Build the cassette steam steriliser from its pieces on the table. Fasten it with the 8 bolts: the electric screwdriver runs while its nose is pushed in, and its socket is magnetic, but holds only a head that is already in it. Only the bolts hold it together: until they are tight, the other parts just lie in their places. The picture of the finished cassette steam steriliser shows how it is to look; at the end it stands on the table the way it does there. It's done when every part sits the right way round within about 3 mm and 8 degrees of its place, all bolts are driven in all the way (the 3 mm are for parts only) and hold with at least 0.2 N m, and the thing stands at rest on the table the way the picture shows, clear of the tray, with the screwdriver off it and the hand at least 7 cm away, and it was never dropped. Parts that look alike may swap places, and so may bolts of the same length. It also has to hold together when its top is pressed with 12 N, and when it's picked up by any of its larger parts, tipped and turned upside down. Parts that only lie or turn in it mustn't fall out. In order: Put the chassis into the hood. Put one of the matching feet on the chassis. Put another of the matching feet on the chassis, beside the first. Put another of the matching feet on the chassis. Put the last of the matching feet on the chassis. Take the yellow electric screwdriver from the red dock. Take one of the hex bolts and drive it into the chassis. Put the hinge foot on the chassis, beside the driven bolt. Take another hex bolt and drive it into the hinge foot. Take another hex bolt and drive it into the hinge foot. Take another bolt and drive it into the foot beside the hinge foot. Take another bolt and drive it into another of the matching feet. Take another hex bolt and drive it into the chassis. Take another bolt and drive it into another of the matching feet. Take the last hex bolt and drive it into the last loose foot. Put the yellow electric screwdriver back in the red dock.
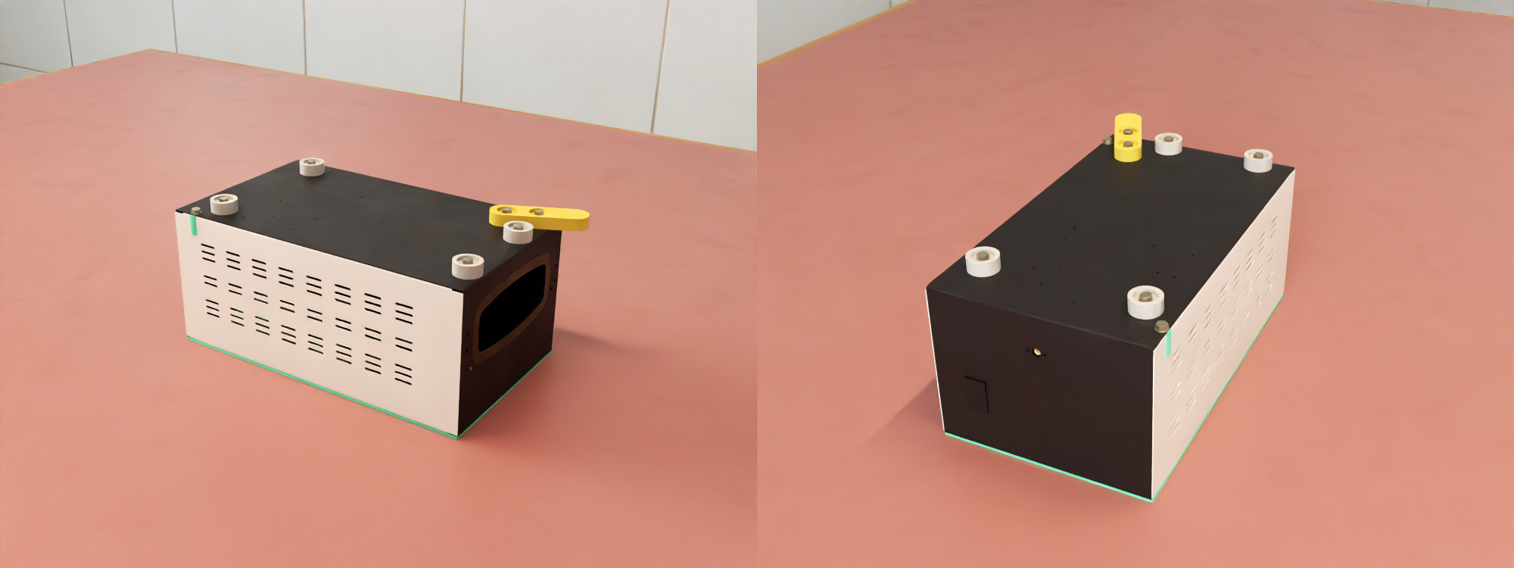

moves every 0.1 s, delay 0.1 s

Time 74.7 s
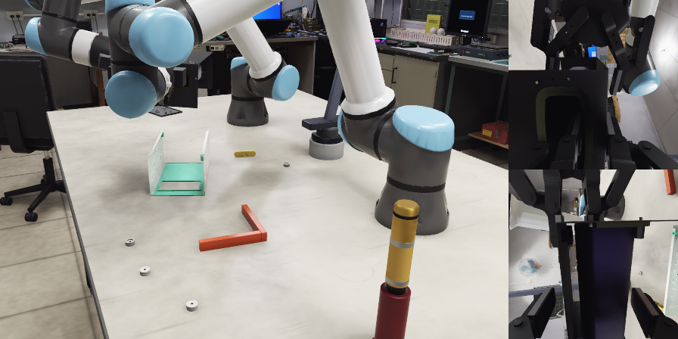C521 R448546528597523494477597502080 L454542514506501600505400500022

hold
hold
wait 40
R498499500
R494499500
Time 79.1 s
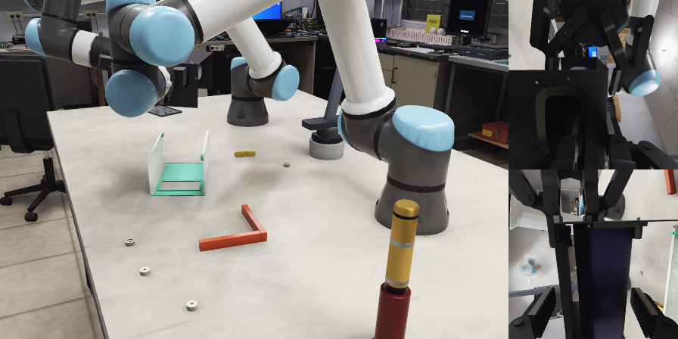C521 R448546528597523494477597502080 L454542514506501600505400501022

R489498501
R485497501
R481495501
R478494502500500500460
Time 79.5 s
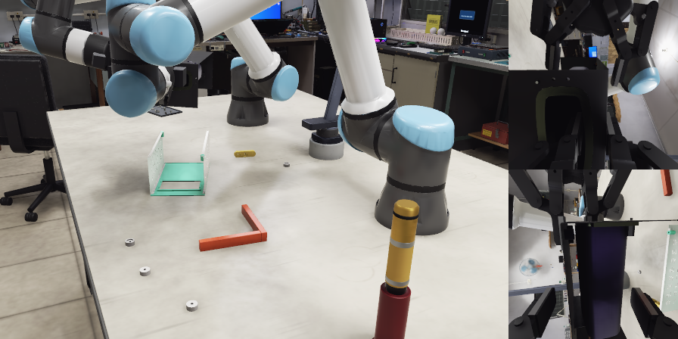C521 R444545528597523494477597502080 L454542514506501600505400501022

R480494503500498502460 L500502500
R485495503499495504460 L500508500502499499500
R495495503497491507481 L501516499502497497500
R504497503496488510500 L501523499501496496500
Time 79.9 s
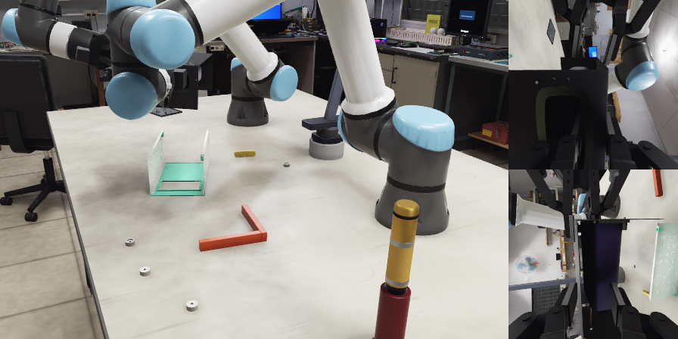C521 R436542529596527497473596500037 L454544514505501600504400500022

R513499503495484513500 L500529499501496496500
R519500504494482515500 L499532499501496496500
R523500504493481516500 L500531499501496497500
R523501504493481517500 L500527500501497498500
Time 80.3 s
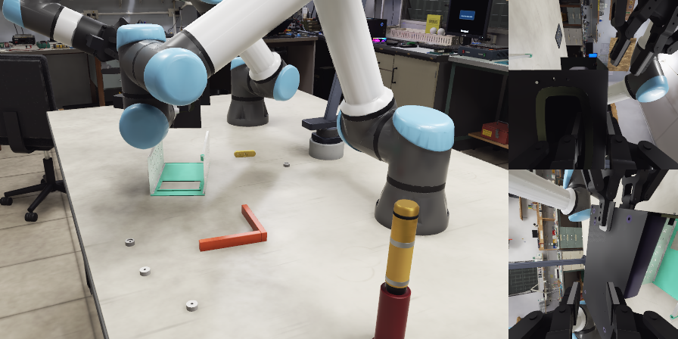C521 R439542530590541512460591488030 L454555513500500600499400500022

R523503504493480518500 L500521500501498498500
R523503504493480518500 L500515500
R522503504493480517500 L500508500
R523504504493480518500 L500505500
